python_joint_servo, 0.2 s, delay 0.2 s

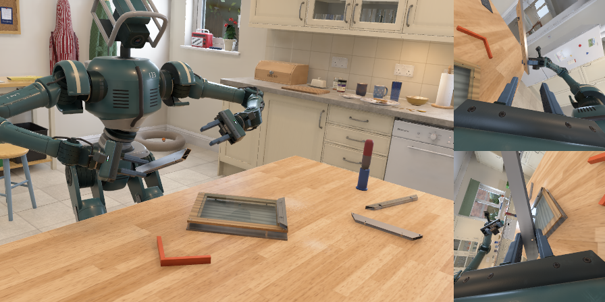R joints 51 73 -72 119 -28 20 -30, 436 -137 186, 39 89 -24, 42 -41 -81, 28. L joints 66 68 -74 113 154 -42 -35, 418 112 258, 8 -97 -21, -69 -21 69, 46. Torso joints 355. Base. Camera 1543 -730 614, -74 61 -28, 62 78 7
right.servo_j([0.882, 1.271, -1.256, 2.072, -0.488, 0.346, -0.516])
right.gripper.move(0.028)
left.servo_j([1.150, 1.189, -1.296, 1.979, 2.683, -0.731, -0.611])
left.gripper.move(0.046)
torso.move(0.355)
base.move(0.000, 0.000, 0.000)

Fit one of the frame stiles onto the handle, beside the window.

right.servo_j([0.657, 1.143, -1.052, 2.117, -0.290, 0.434, -0.881])
right.gripper.move(0.000)
left.servo_j([0.953, 1.068, -1.112, 2.001, 2.806, -0.625, -0.732])
torso.move(0.349)
